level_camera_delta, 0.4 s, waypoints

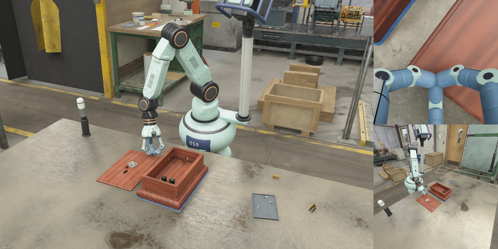R -153 886 1415, 9 94 -33, -96 18 23, 0, tips 0 -8 132, 7 4 132, -7 4 133. Base. Camera 907, 1 45 89, 100 -2 0

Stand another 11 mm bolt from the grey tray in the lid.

R501502502501499499500t500504498i494496495m508496494 B500500500
